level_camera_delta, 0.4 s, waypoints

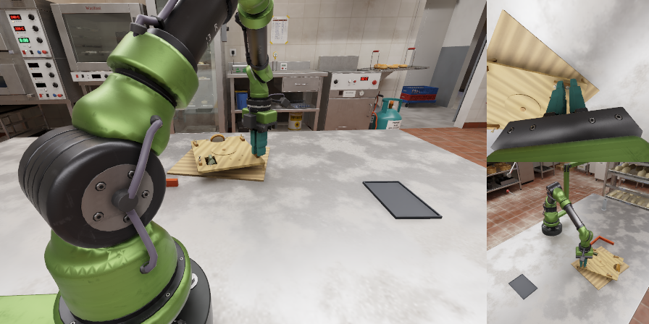R 42 256 625, 0 100 0, 65 0 -76, 12. Camera 314, -1 43 90, 100 1 0

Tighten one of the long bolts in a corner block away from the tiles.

R501501501500500500508
